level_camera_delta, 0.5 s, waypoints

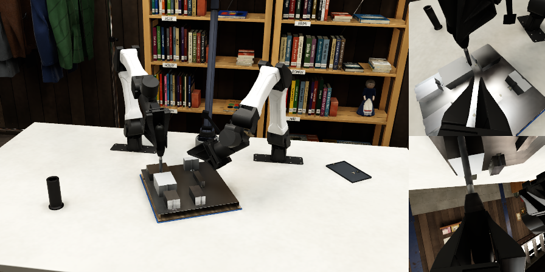R -137 618 1343, 35 43 -83, 92 0 39, 32. L -35 644 1352, -80 57 17, 37 26 89, 10. Camera 791, 1 40 92, 100 -2 0

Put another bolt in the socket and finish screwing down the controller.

R500503499500500500490 L500500500500500500501
